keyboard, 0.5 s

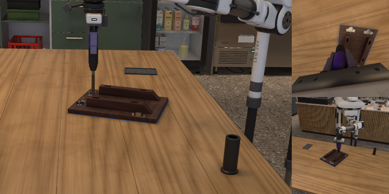R -156 357 1570, 1 100 0, -14 0 99, 31. Base. Camera 591, 1 31 95, 100 -5 0

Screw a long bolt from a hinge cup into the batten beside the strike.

> a51 f20 w49 e8 x31
